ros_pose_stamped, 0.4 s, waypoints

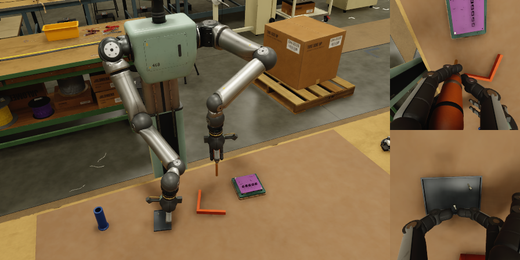R 546 -174 17, -9 -13 -99, -98 19 7, 6, tips 0 -13 128, 23 102 129, 0 11 130, -23 103 129. L 442 113 190, -7 4 -100, 94 -33 -8, 22, tips 0 18 145, 23 4 144, 0 -22 148, -23 7 141. Base. Camera 1501 -323 1190, -77 25 -59, 34 94 -5
right_pose: {position: {x: 0.5465, y: -0.1743, z: 0.0172}, orientation: {x: 0.634, y: -0.769, z: 0.021, w: 0.078}}
right_gripper: {position: 0.0063}
right_thumb: {thumb_x: 0.0000, thumb_y: -0.0128, thumb_z: 0.1285}
right_index: {index_x: 0.0230, index_y: 0.1024, index_z: 0.1290}
right_middle: {middle_x: 0.0000, middle_y: 0.0112, middle_z: 0.1304}
right_ring: {ring_x: -0.0230, ring_y: 0.1026, ring_z: 0.1291}
left_pose: {position: {x: 0.4424, y: 0.1126, z: 0.1903}, orientation: {x: -0.817, y: -0.576, z: 0.016, w: 0.038}}
left_gripper: {position: 0.0221}
left_thumb: {thumb_x: 0.0000, thumb_y: 0.0180, thumb_z: 0.1450}
left_index: {index_x: 0.0230, index_y: 0.0043, index_z: 0.1437}
left_middle: {middle_x: 0.0000, middle_y: -0.0218, middle_z: 0.1476}
left_ring: {ring_x: -0.0230, ring_y: 0.0067, ring_z: 0.1413}
base: {forward: 0.0000, left: 0.0000, turn_left: 0.000}

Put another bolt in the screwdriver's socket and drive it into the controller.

right_pose: {position: {x: 0.5441, y: -0.1741, z: 0.0093}, orientation: {x: 0.631, y: -0.772, z: 0.020, w: 0.079}}
right_gripper: {position: 0.0066}
right_thumb: {thumb_x: 0.0000, thumb_y: -0.0127, thumb_z: 0.1285}
right_index: {index_x: 0.0230, index_y: 0.1024, index_z: 0.1289}
right_middle: {middle_x: 0.0000, middle_y: 0.0109, middle_z: 0.1305}
right_ring: {ring_x: -0.0230, ring_y: 0.1031, ring_z: 0.1294}
left_pose: {position: {x: 0.4424, y: 0.1126, z: 0.1910}, orientation: {x: -0.817, y: -0.576, z: 0.016, w: 0.038}}
left_gripper: {position: 0.0070}
left_thumb: {thumb_x: 0.0000, thumb_y: -0.0009, thumb_z: 0.1372}
left_index: {index_x: 0.0230, index_y: 0.0038, index_z: 0.1439}
left_middle: {middle_x: 0.0000, middle_y: 0.0075, middle_z: 0.1350}
left_ring: {ring_x: -0.0230, ring_y: 0.0069, ring_z: 0.1412}
